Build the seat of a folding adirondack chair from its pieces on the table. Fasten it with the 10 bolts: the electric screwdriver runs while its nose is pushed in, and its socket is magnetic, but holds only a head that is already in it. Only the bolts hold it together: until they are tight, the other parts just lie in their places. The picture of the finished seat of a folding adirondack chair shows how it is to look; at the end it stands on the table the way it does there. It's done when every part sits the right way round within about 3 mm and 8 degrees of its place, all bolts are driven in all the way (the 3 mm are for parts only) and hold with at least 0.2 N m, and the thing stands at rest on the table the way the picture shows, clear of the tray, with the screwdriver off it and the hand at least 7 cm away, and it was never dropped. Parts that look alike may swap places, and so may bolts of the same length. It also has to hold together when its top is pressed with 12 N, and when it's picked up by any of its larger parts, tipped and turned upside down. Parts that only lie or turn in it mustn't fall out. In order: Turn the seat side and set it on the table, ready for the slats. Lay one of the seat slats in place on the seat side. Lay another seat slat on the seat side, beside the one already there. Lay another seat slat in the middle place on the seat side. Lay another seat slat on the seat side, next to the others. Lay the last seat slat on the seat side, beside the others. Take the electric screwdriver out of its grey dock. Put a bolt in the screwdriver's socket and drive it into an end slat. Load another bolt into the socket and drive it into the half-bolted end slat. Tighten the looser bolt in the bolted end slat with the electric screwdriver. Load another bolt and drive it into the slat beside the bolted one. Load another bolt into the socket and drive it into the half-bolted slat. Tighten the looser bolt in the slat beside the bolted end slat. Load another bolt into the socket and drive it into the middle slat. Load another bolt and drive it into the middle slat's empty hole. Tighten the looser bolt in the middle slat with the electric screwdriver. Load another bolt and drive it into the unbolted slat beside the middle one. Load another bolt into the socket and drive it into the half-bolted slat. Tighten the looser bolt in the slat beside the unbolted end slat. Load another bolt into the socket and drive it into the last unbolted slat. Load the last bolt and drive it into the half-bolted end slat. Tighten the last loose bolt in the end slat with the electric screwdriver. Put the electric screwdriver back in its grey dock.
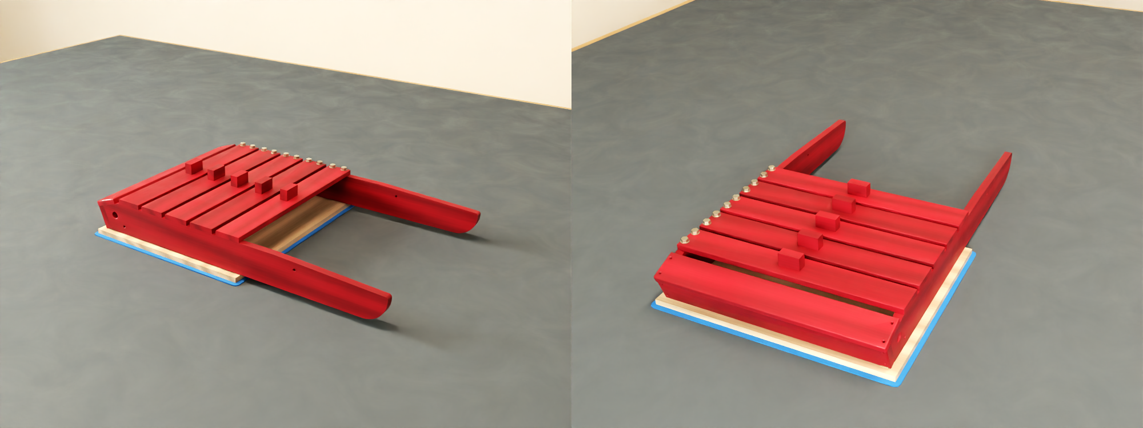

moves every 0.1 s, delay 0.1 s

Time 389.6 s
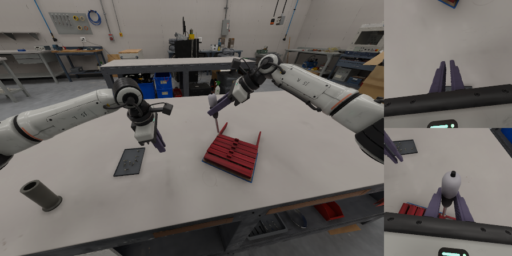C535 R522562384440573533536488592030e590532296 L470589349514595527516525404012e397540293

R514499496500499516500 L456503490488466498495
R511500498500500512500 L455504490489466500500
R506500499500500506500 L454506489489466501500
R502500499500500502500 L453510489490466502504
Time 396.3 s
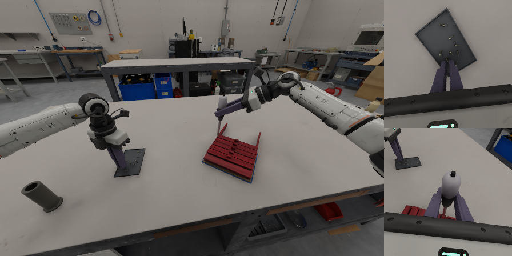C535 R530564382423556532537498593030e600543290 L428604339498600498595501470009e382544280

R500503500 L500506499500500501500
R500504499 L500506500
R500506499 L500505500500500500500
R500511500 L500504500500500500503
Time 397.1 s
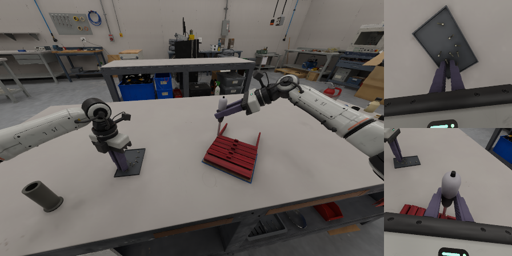C535 R530566382424555533538497593030e601544290 L428607339497600499595502470012e382545280

hold
hold
hold
hold
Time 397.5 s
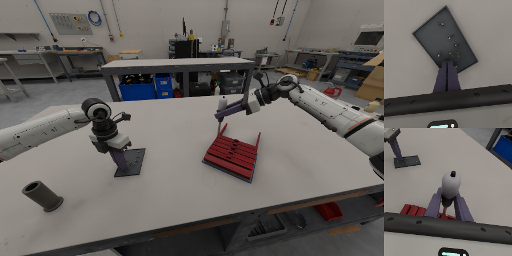C535 R530566382424556533538497593030e601544290 L428607339497600499595502470002e382545280

hold
hold
hold
hold
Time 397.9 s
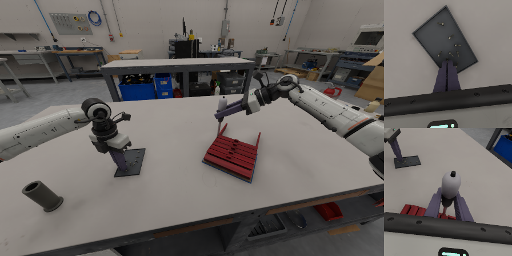C535 R530566382424556533538497593030e601544290 L428607339497600499595502470002e382545280

hold
hold
R500508501
hold
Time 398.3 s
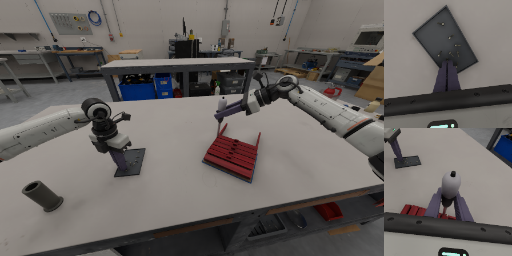C535 R530566382423555532538498593030e600544290 L428607339497600499595502470002e382545280

hold
hold
hold
hold
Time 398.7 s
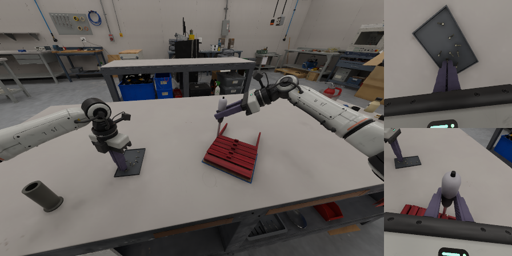C535 R530566382423555532538498593030e600544290 L428607339497600499595502470002e382545280

hold
R500507500
hold
hold
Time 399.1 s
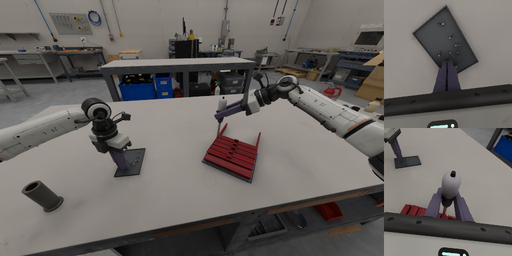C535 R530566382423555533538498593030e601544290 L428607339497600499595502470002e382545280

R500505501
R500503501
R499501500
hold
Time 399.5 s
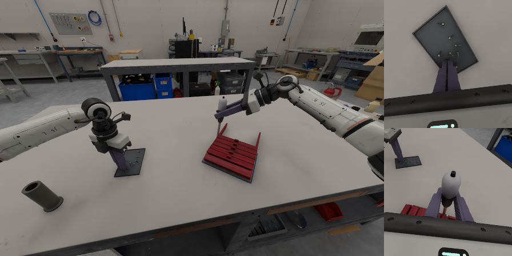C535 R530566382423555532537498593030e600544290 L428607339497600499595502470002e382545280

R500502500
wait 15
R500501500
hold
hold
R500505500
R500508500
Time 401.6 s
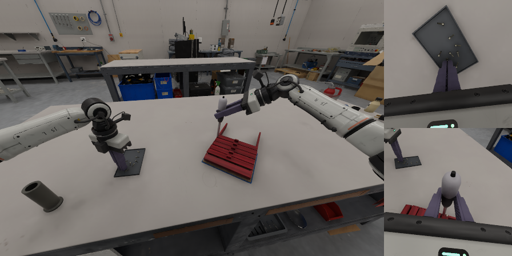C535 R530566382423555532537498593030e601544290 L428607339497600499595502470002e382545280

R500508500
R500507501499500500500
hold
hold
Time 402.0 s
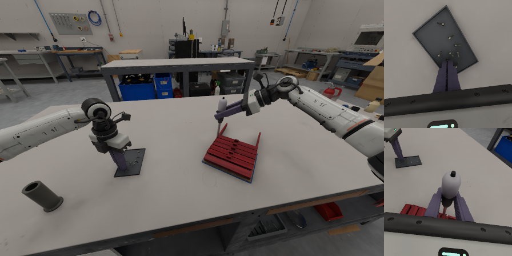C535 R530567382423555532537498593030e600545290 L428607339497600499595502470002e382545280

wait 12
R499505500
R499503500
R500501500
R500501500
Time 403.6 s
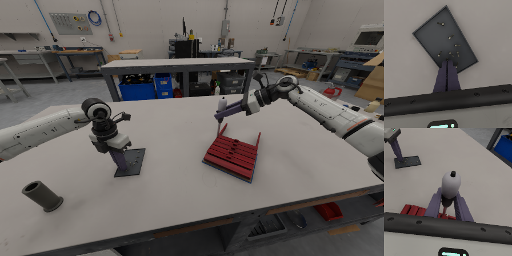C535 R530566382423555532538498593030e600544290 L428607339497600499595502470002e382545280

R500501500
hold
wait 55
R499503500 L500500500
R497503499501500497500 L500496500
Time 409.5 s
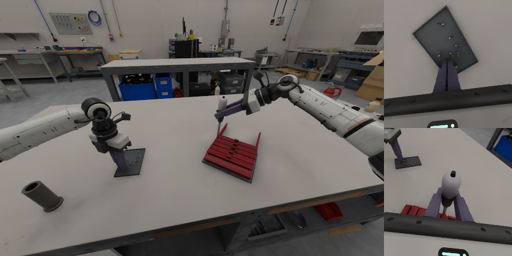C535 R530566382423555532537498593030e600544290 L428607339497600499595502470002e382545280

R493503498502500494500 L501490501500501499500
R490504496504500490500 L503481502500503496500
R486506495505500486500 L507475504500506493500
R484507495505500484500 L513474507500510489500
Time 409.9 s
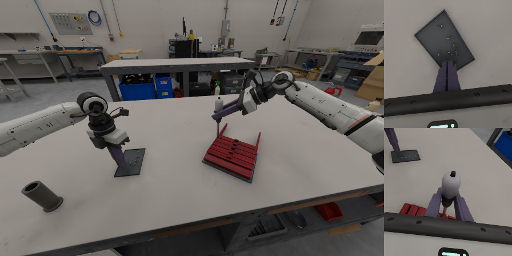C535 R526566380430562535537489592030e601542290 L429601340501600499594498467002e382544280

R484509495505500484500 L519477509501513485500
R485509495506499485500 L525482512503515482500
R487509495505499486500 L528488514504516481500
R491506497503500490500 L529493514505517481500
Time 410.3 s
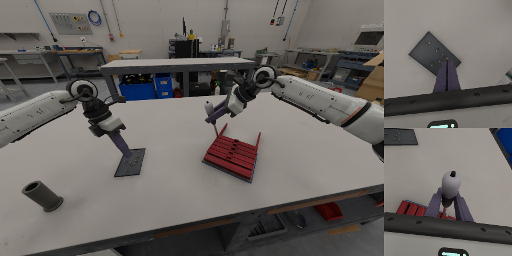C535 R518568378447574541532473591030e598535292 L438592344525597499582479448002e382543281

R495501498502500494500 L529496513506516481500
R497492499501501498500 L528497513507515481500
R496482499500504500500 L528497514509514481500
R494473499499510501500 L527498513510514480500
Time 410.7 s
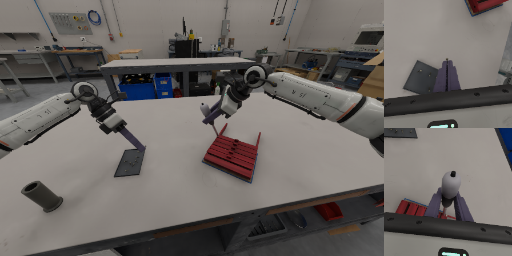C535 R516567377454577544532468589030e595532293 L451590350551586498558464427002e385547283

R493471499499517502500 L526499513511513480500
R491473498500525503500 L525499513512512481500
R488476497501531505500 L526498512512512481500
R486479496502533507500 L526498512513510481500
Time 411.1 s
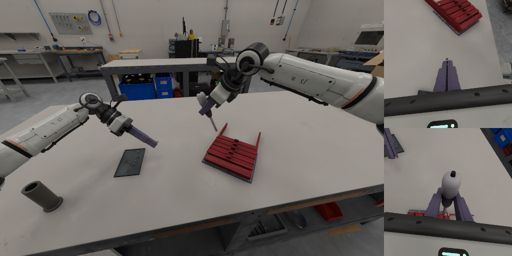C535 R512556376466576555558471576030e592523294 L463589355574567499531464412002e389555285

R484482495503533508500 L526499513514509481500
R483484494505533509500 L527499513515508481500
R482486493507533511500 L529498512515507481500
R481488492508532512500e461485504 L530498510515506482500
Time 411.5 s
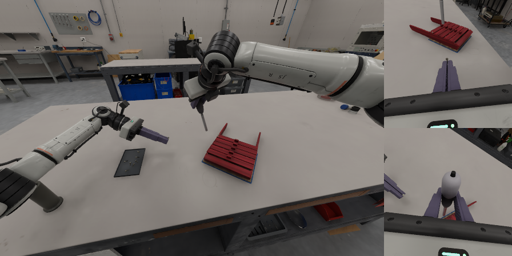C535 R505548372489569571591477535030e581514295 L474588361590543499509479403002e397564288

R480490492509531512500 L529498509514505484500
R481493492510527511500 L526498507511503487500
R483499492509522510500 L523498504508501491500
R488504494507515507500 L517499502504500496500
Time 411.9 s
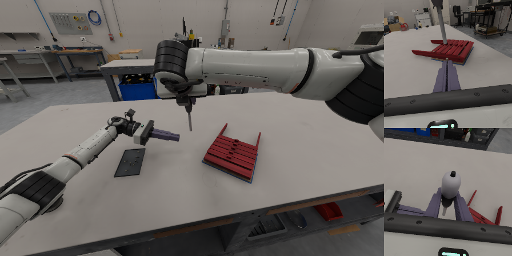C535 R496546368512559580599492491030e563510297 L486587364598522499500496400002e409570291

R493507496504508504500 L512499500501500499500
R497507499 L507500499
R499505500500501501500 L504500499
hold
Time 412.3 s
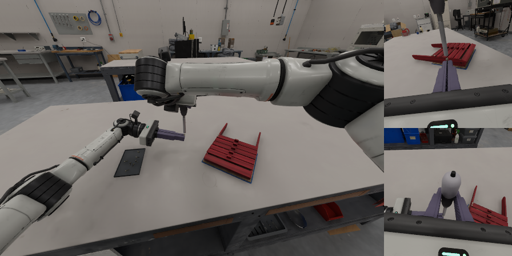C535 R493549366518555581598499480030e555512298 L491586364598520499500499400002e411572292

hold
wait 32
R500500500
R501503499
R501505499
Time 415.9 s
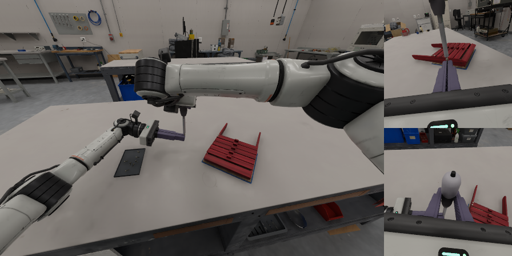C535 R493549366518556581598499479030e555512298 L491586364598520499500499400002e411572292

R501505499
R500504500
hold
hold
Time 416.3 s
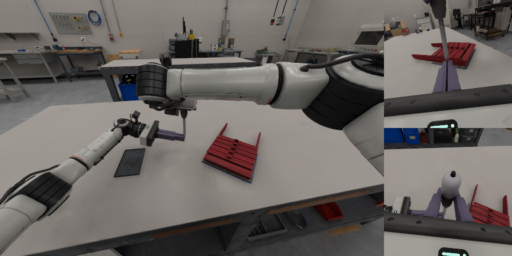C535 R494551366518555581598499479030e555513298 L491587364598520499500498400002e411572292

R499501499
hold
R500501499
R501501499
R502501500
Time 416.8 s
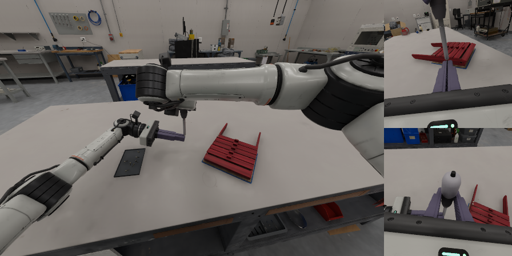C535 R493551366518555582598499479030e555513298 L491587364598521499499499400002e411572292

R501501501
R500501501
R499501501
R498501500
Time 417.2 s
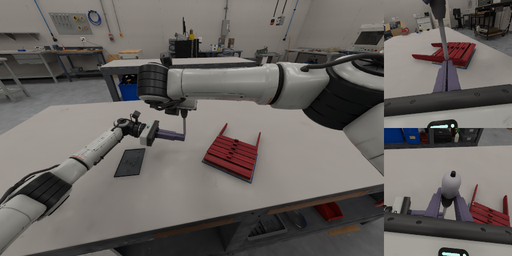C535 R494551366518556581598499479030e555513298 L491587364598521499500499400002e411572292

R498501499
R499502498
R500502497500500500500
R501501498
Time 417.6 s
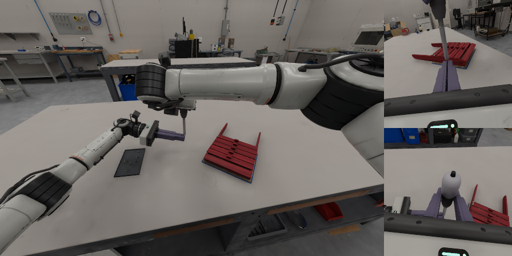C535 R493551366518555581598499479030e554513298 L491587364598520499500499400002e411572292

R502501499
R502502501
R501502501
R500501502
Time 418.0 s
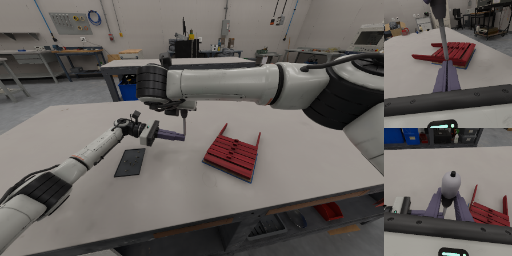C535 R494551366518555582598499479030e555513298 L491587364598521499499499400002e411572292

R499501502
hold
hold
hold
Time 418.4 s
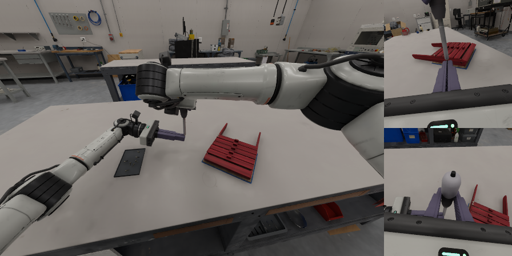C535 R493551367518556581598499479030e554513298 L491587364598520499500499400002e411572292

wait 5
R500503500
R499505499
R499507499
R499508499
R499507500
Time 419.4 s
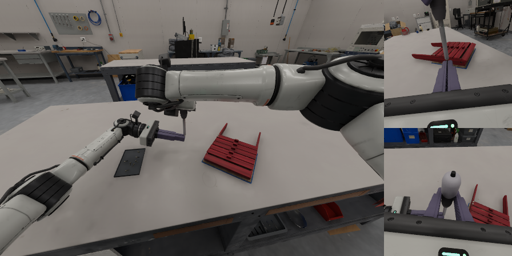C535 R493552366518555581598498479030e554513298 L491587364598521499500498400002e411572292

hold
hold
R500503500
R500502500
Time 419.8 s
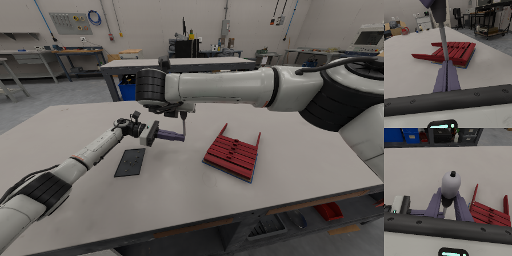C535 R493553366518555581598498479030e554514298 L491587364598521499500498400002e411572292

R500501500
R501500500
R501499501
hold
